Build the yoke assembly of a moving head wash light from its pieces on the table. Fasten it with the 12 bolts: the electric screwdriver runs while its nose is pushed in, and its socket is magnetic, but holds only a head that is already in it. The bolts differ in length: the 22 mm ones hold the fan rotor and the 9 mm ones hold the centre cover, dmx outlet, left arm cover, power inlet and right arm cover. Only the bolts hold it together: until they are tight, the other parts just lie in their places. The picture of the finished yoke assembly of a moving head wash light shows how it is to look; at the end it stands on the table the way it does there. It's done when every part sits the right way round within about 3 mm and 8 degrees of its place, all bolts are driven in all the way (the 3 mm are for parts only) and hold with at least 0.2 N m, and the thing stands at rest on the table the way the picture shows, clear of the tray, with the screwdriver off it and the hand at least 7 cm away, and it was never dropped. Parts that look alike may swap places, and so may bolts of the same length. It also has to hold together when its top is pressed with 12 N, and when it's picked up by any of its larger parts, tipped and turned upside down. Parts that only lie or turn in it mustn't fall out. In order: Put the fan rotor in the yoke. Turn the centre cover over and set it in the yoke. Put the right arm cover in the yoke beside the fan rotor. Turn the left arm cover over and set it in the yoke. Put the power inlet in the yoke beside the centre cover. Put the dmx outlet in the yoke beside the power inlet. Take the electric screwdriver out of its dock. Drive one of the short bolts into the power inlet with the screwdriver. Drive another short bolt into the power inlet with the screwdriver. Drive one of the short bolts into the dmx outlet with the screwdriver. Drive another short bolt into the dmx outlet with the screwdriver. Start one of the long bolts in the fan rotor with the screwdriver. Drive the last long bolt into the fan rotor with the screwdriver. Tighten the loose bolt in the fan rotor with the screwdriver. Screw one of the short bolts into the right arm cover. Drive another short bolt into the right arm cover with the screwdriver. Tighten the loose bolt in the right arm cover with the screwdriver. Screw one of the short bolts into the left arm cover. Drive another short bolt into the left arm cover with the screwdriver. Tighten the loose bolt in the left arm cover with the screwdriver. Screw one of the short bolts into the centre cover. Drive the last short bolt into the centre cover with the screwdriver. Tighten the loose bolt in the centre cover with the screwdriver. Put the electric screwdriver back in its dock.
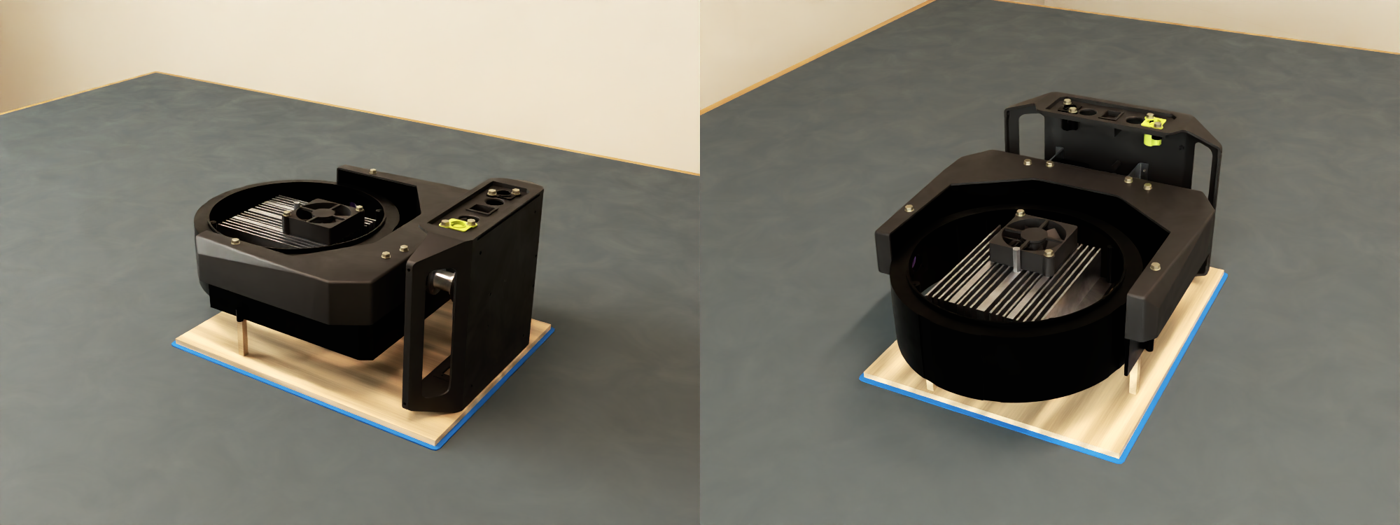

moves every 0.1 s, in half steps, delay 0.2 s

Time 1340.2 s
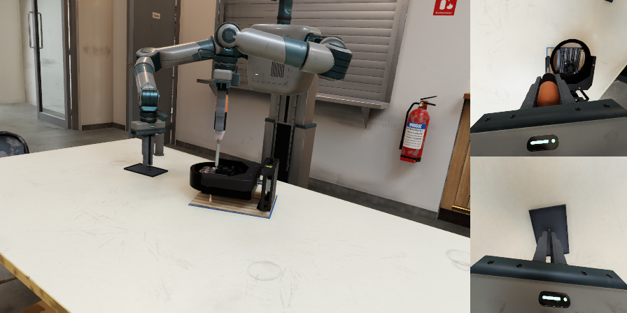C515 R423613614501600500429500429009e406513691 L494554530499600501508499600035e577498551

R503512503
R505512504
R503512503
R503510503
R501508503
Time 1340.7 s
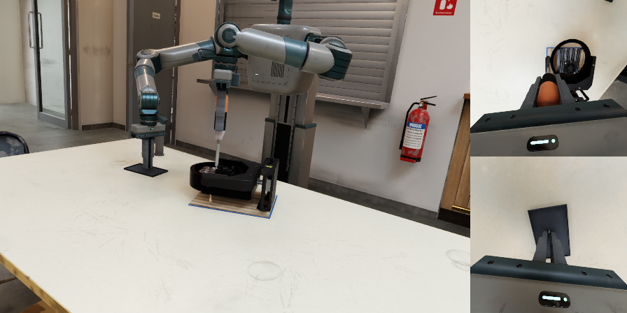C515 R423616614501600500429500429009e406515691 L494554530499600501508499600035e577498551

R502504501499500502500
hold
R502500501499500502491
hold
R500500500500500500500
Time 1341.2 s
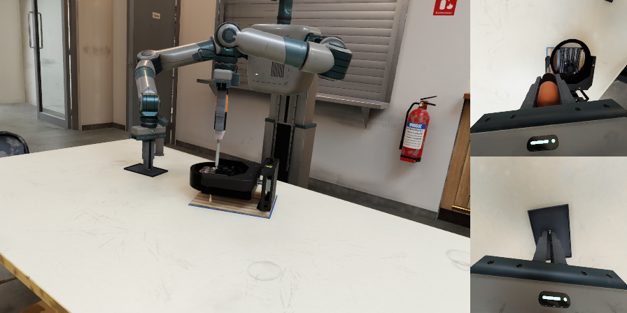C515 R423617614500600500429500429009e407516691 L494554530499600501508500600035e577498551

hold
hold
hold
hold
hold
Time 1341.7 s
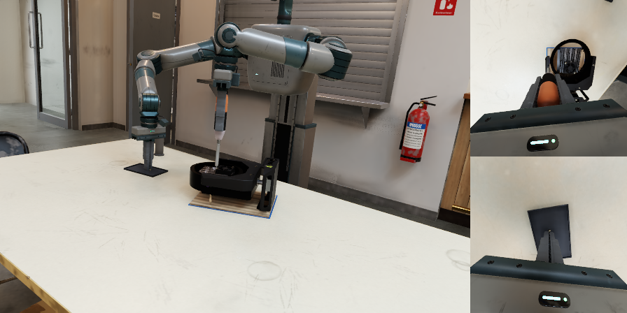C515 R423617614500600500429500429001e407516691 L494554530499600501508499600035e577498551

hold
hold
hold
hold
hold
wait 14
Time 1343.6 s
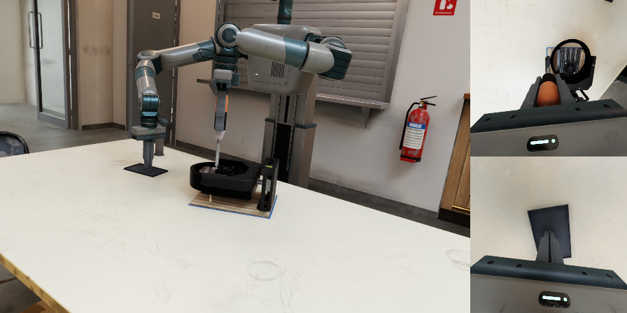C515 R423617614500600500429500429001e407516691 L494554530499600501508499600035e577498551

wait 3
L501498503
L497506503
L492516503
L490520502
L492518503
L495510502
hold
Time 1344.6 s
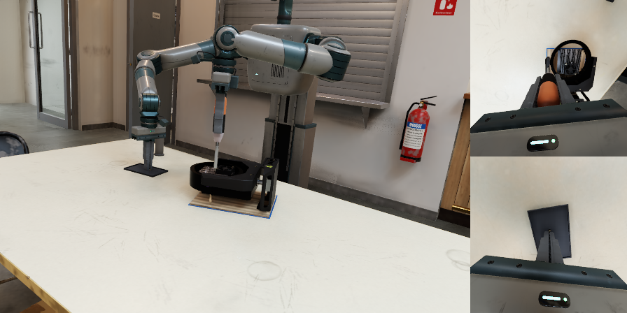C515 R423617614500600500429500429001e407516691 L493557530499600501508499600035e576499551

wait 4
L503496503
L503498503
L503500503
L501502503
hold
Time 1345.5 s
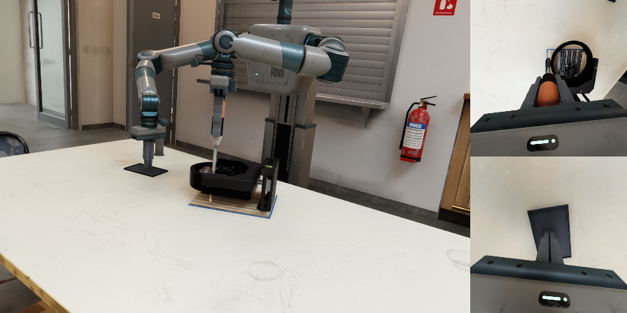C515 R423617614500600500429500429001e407516691 L492559530499600501508500600035e575500552

L501500503
L501500503
L501500503
L501500503
L502500501
